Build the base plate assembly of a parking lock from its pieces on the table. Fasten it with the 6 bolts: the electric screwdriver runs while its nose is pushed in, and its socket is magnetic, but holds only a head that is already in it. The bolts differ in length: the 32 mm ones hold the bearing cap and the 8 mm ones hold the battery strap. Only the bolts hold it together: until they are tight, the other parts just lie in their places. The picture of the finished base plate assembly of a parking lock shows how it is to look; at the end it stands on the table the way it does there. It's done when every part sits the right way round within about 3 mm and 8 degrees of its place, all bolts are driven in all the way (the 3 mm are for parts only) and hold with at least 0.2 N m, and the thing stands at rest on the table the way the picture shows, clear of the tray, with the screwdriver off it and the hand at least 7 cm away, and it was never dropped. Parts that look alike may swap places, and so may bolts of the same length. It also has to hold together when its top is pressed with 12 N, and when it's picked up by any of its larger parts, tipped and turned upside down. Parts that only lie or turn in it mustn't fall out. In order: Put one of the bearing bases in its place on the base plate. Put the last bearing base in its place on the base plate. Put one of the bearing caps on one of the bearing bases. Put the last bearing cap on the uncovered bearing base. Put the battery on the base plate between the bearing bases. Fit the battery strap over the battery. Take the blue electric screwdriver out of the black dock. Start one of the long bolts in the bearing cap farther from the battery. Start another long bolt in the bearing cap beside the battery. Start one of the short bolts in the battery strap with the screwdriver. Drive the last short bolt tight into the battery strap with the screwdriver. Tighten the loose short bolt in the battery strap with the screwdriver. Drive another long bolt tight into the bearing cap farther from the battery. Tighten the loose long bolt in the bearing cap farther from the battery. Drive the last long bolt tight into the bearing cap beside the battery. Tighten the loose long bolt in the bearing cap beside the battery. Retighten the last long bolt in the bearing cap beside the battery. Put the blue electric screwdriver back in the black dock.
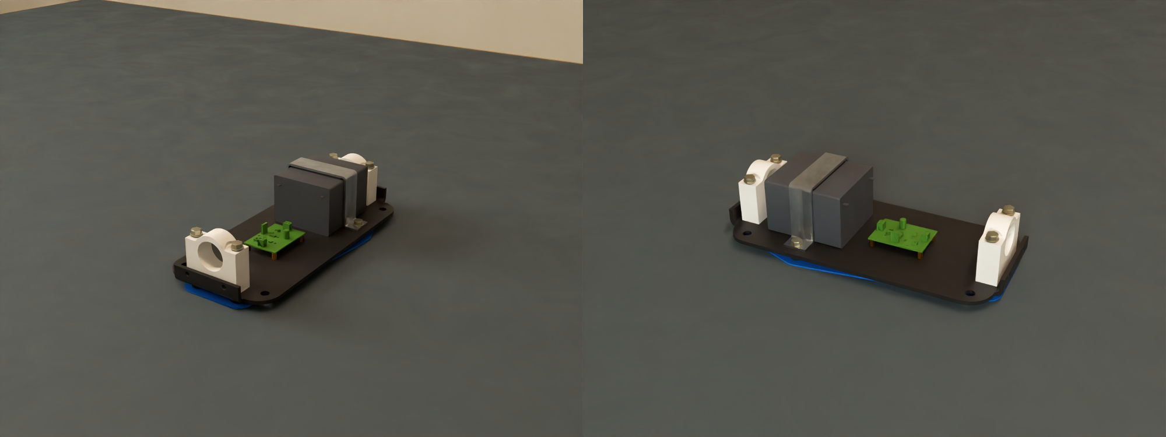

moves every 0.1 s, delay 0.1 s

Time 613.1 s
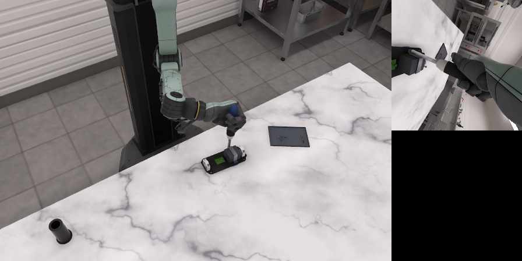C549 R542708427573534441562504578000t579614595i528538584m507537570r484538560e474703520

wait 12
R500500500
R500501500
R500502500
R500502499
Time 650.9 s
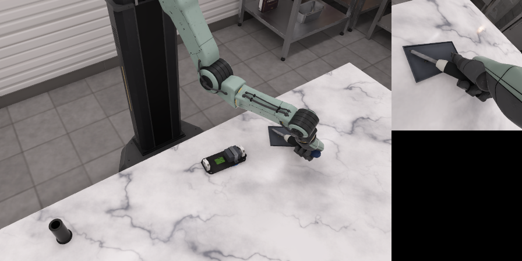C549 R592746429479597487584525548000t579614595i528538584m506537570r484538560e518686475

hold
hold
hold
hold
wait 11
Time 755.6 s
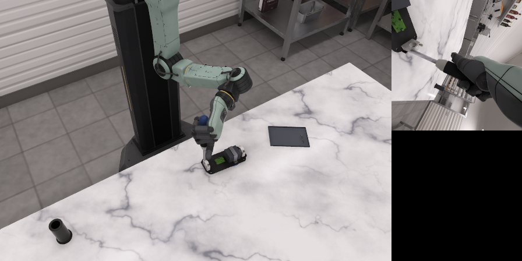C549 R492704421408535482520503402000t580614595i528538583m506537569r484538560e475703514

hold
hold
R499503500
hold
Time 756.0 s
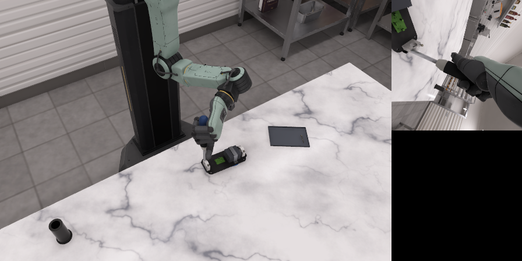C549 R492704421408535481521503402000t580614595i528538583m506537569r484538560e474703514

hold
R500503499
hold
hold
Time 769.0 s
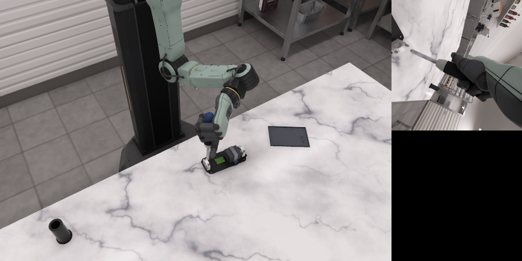C549 R495695416407533482520503402000t580614595i528538583m506537569r484538560e481703509

R501506497
hold
hold
hold
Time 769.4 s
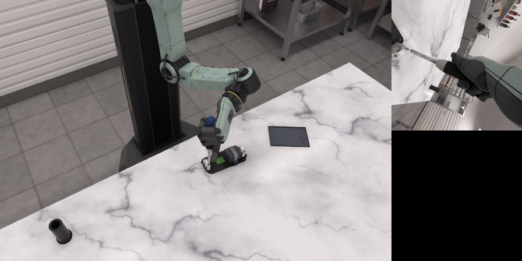C549 R496698415407533482520503402000t580614595i528538583m506537569r484538560e482703508

hold
hold
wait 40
R500501500
R499504500
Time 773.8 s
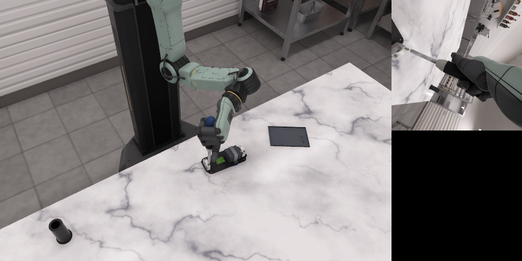C549 R496698415407533482520503402000t580614595i528538583m506537569r484538560e482703508

R499504500
R500503500
hold
R500501500
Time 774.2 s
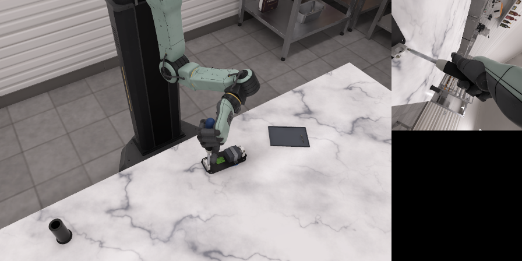C549 R496699415407533482520503402000t580614595i528538583m506537569r484538560e481703508

R500501499
R500501499
hold
hold
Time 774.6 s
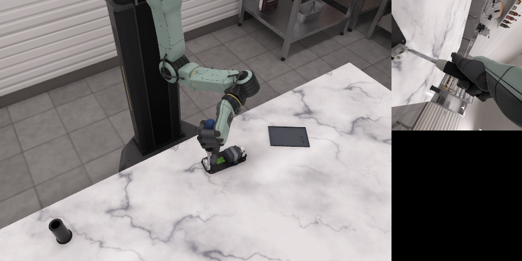C549 R496700414407533482520503402000t580614595i528538583m506537569r484538560e481703508

hold
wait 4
R500501500
R499503500
R499504500
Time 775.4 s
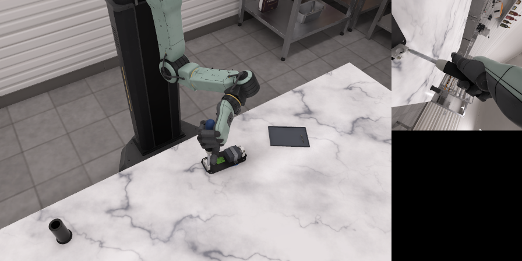C549 R496700414407533482520503402000t580614595i528538583m506537569r484538560e481703508

R499503500
hold
R499502500
R499503500
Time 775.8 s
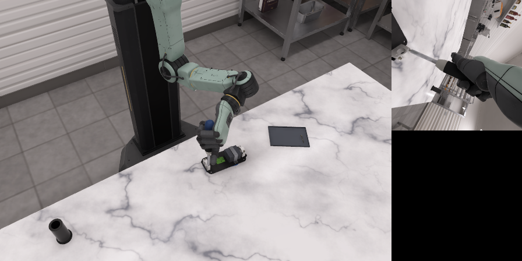C549 R495701414408534482520503402000t580614595i528538583m506537569r484538560e481703509

hold
hold
R499503500
hold
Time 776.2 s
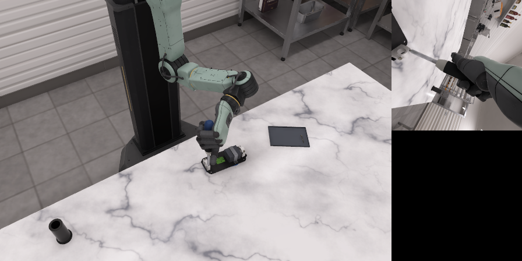C549 R495701414408534482520503402000t580614595i528538583m506537569r484538560e480703509

R500503500
R500504500
hold
hold
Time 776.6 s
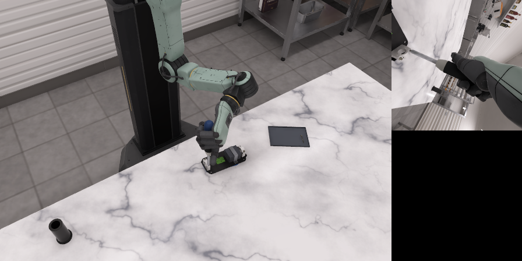C549 R495702414408534482520503402000t580614595i528538583m506537569r484538560e480703509

hold
R500504500
hold
hold
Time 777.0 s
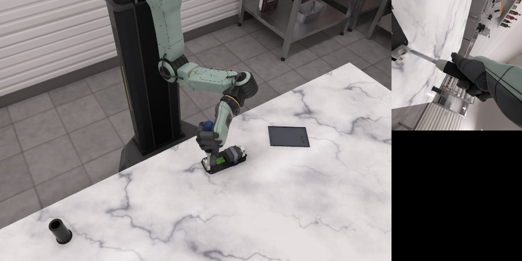C549 R495702414408534482520503402000t580614595i528538583m506537569r484538560e480703509

hold
R500503500
R500504500
hold
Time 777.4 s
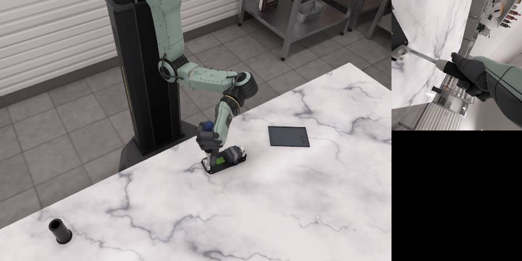C549 R495702414408534482520503402000t580614595i528538583m506537569r484538560e480703509

hold
hold
R500504500
hold
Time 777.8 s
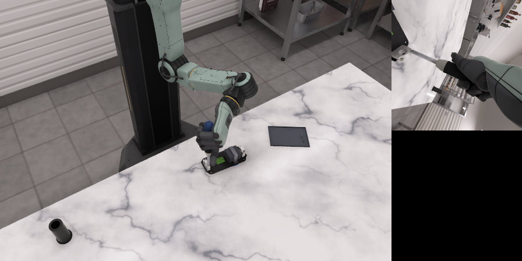C549 R495703414408534482520503402000t580614595i528538583m506537569r484538560e480703509

hold
hold
R500504500
hold
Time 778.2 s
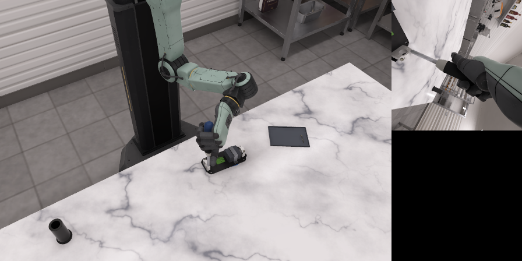C549 R495703414408534482520503402000t580614595i528538583m506537569r484538560e480703509

hold
hold
hold
R500504500
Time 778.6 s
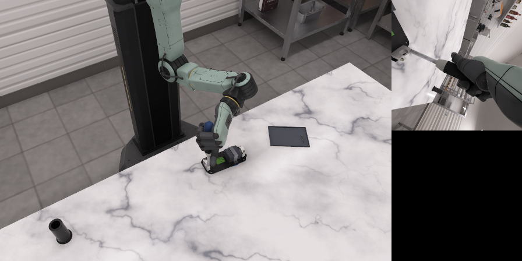C549 R495703414408534482520503402000t580614595i528538583m506537569r484538560e480703509

hold
hold
hold
hold
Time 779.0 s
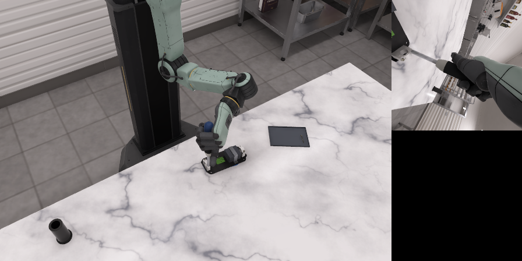C549 R495703414408535482520503402000t580614595i528538583m506537569r484538560e480703509

hold
R500504500
hold
hold
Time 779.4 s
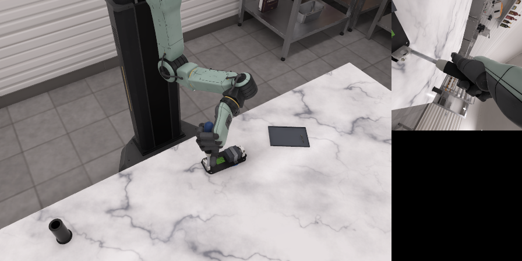C549 R495704414408534481521503402000t580614595i528538583m506537570r484538561e480703509

hold
hold
hold
R499504500
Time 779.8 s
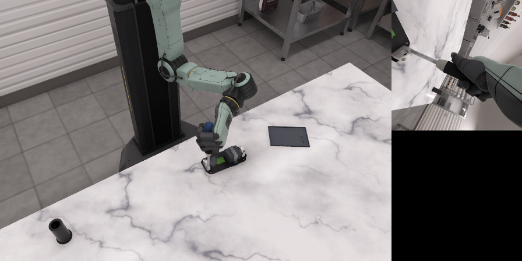C549 R495704414408534481521503402000t580614595i528538583m506537570r484538561e480703510

hold
hold
hold
hold
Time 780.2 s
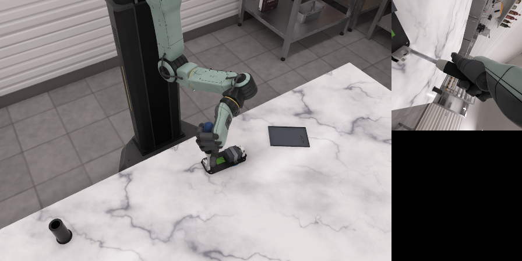C549 R495704414408535482521503402000t580614595i528538583m506537569r484538560e480703510

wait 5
R500503500
R502501500
R503499500
R503498500
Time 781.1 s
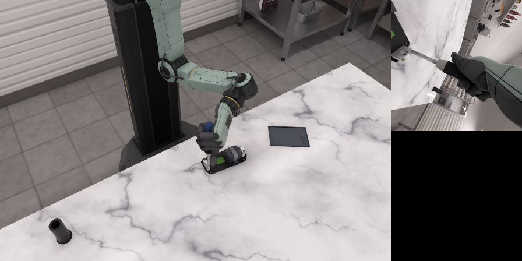C549 R495703414408534482520503402000t580614595i528538583m506537569r484538560e480703509

R502498501
R501499501
hold
R500499500
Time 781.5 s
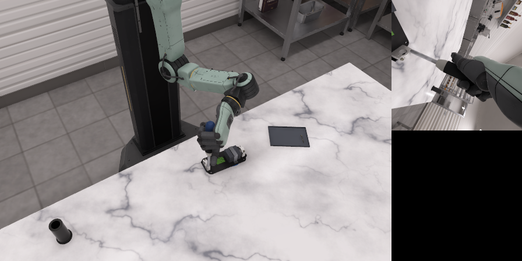C549 R496703414407533482520503402000t580614595i528538583m506537569r484538560e480703509

hold
hold
hold
R500498500
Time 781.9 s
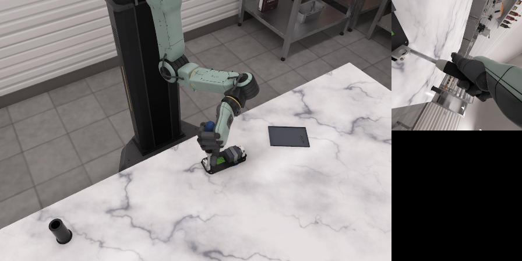C549 R496702414407533482520503402000t580614595i528538583m506537569r484538560e481703509

hold
hold
hold
R500498501
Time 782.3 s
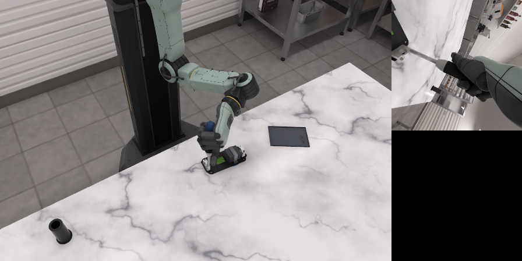C549 R496702414407532482520503402000t580614595i528538583m506537569r484538560e481703509

hold
hold
R500499500
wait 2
R500499500
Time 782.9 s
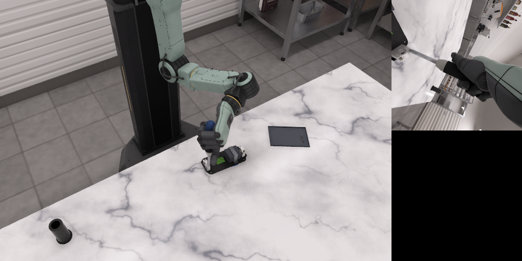C549 R496702414407533482520503402000t580614595i528538583m506537569r484538560e481703509

hold
hold
hold
R500499500
hold
hold
hold
R500499500
hold
hold
R500499500
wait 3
R501499500
hold
hold
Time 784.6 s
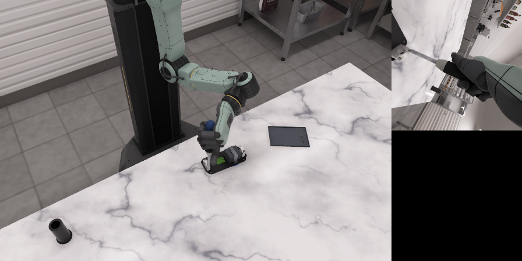C549 R496701414407533482520503402000t580614595i528538583m506537569r484538560e481703509

R500499501
R500498501
hold
R499498500
R499497500
